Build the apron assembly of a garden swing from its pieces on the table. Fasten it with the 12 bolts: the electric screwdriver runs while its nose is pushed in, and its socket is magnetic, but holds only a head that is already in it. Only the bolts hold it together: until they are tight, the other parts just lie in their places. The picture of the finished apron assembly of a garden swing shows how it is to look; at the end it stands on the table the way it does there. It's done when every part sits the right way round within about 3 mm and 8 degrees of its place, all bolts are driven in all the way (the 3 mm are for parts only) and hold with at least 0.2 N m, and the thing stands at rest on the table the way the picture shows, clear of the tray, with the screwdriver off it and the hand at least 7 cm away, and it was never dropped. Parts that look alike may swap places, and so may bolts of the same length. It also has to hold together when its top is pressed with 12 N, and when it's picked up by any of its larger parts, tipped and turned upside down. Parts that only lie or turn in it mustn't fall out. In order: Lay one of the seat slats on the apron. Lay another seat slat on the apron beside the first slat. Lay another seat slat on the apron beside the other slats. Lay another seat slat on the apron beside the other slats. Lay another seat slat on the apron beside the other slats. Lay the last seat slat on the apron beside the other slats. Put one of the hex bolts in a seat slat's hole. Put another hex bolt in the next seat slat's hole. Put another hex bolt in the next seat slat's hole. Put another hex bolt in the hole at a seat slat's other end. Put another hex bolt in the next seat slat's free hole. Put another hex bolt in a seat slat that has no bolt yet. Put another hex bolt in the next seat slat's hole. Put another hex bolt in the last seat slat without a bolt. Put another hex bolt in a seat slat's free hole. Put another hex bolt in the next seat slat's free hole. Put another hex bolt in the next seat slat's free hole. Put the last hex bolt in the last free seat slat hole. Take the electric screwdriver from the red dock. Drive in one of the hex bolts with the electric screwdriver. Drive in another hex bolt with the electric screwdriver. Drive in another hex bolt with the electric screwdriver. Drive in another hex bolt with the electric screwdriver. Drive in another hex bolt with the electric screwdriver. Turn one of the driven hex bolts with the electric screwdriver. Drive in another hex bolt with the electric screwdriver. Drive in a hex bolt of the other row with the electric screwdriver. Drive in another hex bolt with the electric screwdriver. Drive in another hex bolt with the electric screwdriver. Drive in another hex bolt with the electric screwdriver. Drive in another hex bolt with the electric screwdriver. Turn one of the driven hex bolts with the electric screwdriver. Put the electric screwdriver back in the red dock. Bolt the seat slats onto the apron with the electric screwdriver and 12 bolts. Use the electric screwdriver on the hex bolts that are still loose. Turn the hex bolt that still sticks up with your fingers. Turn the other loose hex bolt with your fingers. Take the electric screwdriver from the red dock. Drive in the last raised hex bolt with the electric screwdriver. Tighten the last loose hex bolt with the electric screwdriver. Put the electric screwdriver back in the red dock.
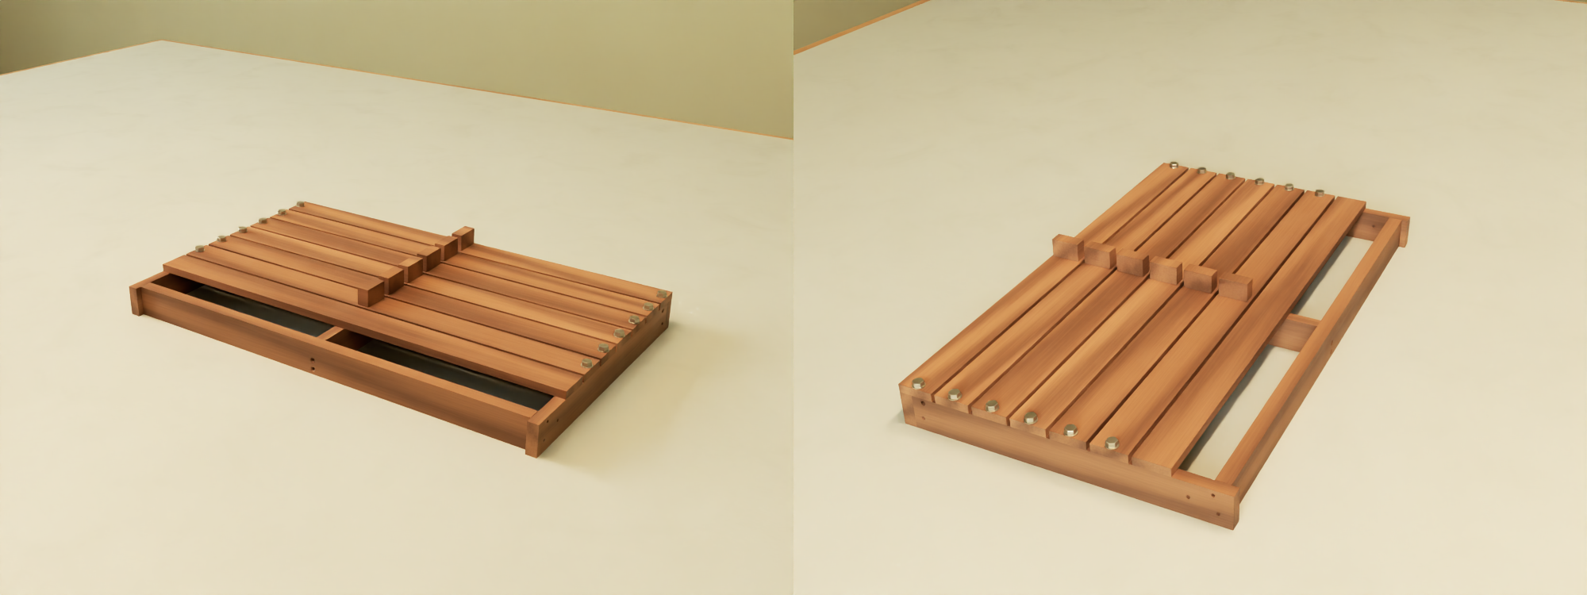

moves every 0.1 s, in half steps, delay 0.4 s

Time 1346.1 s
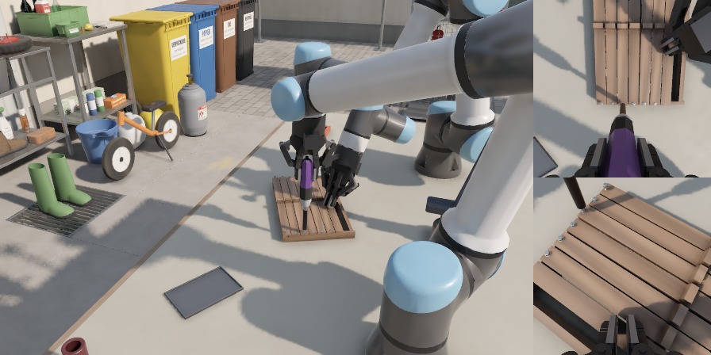C528 R541662519465590473438500578009 L522625488499600502600501509028

hold
hold
hold
hold
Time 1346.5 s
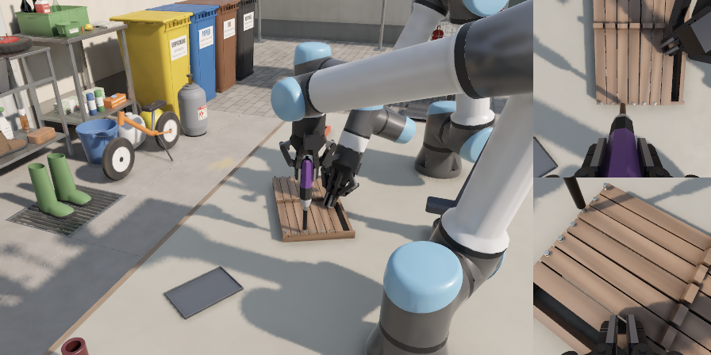C528 R541662519465590473438500578009 L522625488499600502600501509028

hold
hold
hold
hold
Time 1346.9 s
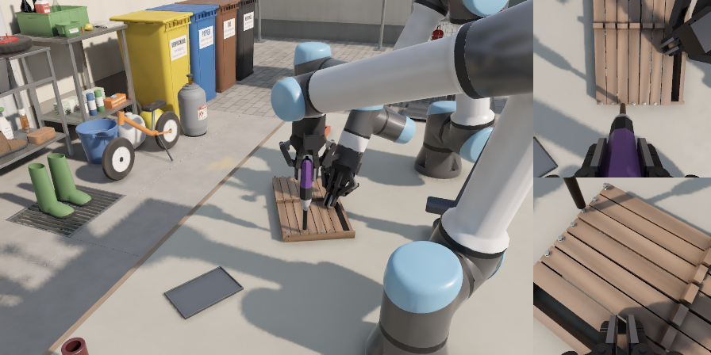C528 R541662519465590473438500578009 L522625488499600502600501509028

hold
hold
hold
hold
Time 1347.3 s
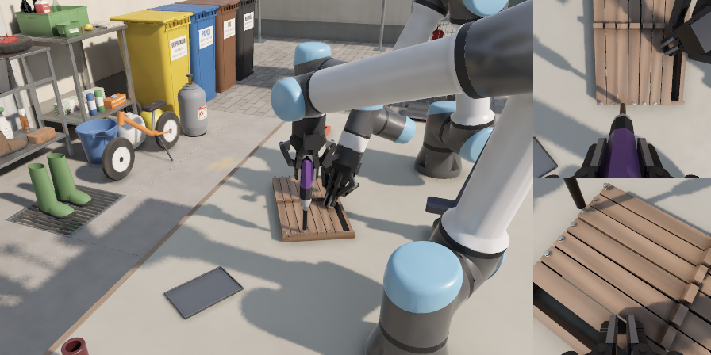C528 R541662519465590473438500578009 L522625488499600502600501509028

hold
hold
hold
hold
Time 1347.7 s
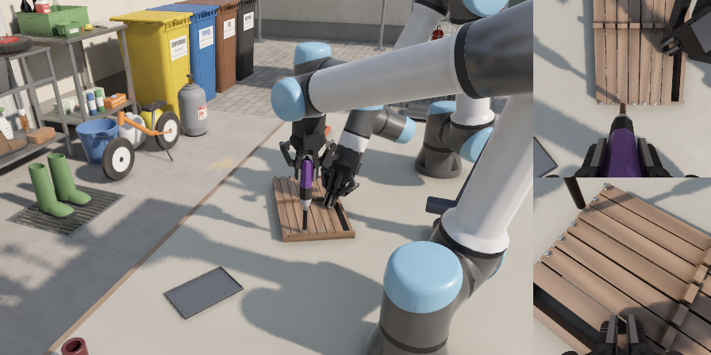C528 R541662519465590473438500578009 L522625488499600502600501509028

hold
hold
hold
hold
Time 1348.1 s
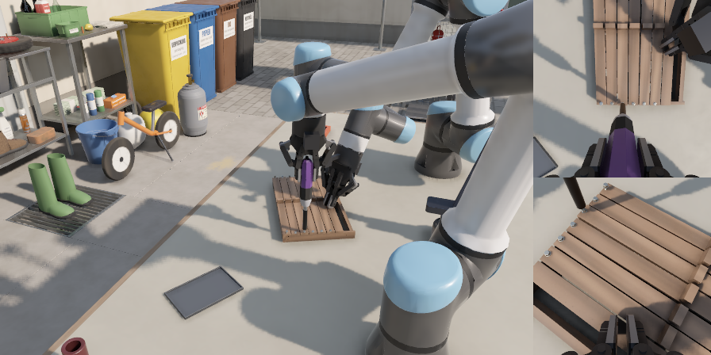C528 R541662519465590473438500578009 L522625488499600502600501509028

hold
hold
hold
hold
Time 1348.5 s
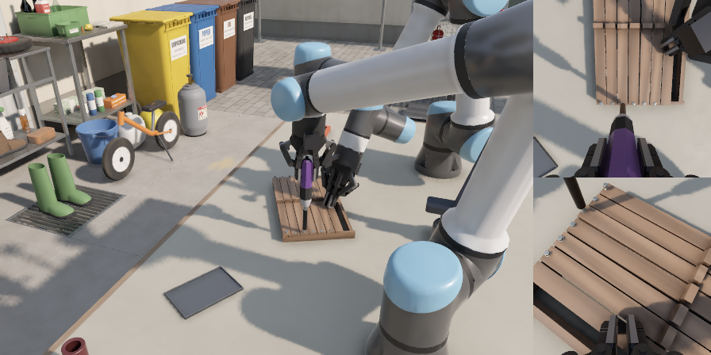C528 R541662519465590473438500578009 L522625488499600502600501509028

hold
hold
hold
hold
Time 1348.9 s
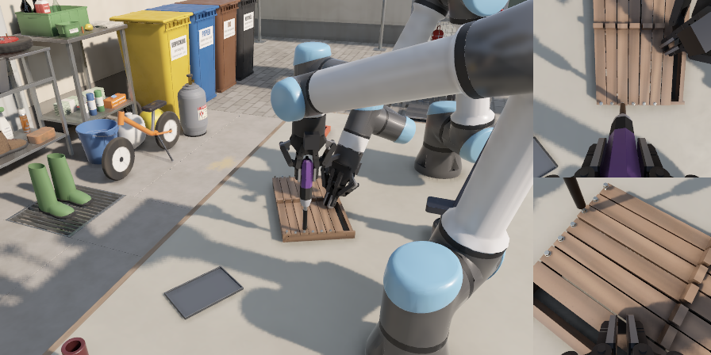C528 R541662519465590473438500578009 L522625488499600502600501509028

hold
hold
hold
hold
